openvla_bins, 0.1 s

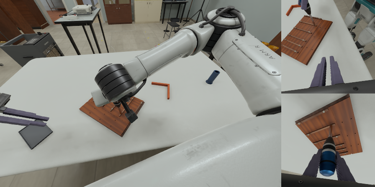R -117 18 435, -26 15 95, -89 35 -30, 37. L -401 116 386, 64 41 65, 6 81 -58, 12. Base. Head -20 50. Camera 504, 0 -64 -77

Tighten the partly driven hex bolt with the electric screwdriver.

129 126 129 123 126 130 55 128 128 128 128 128 128 23 128 128 128 128 128
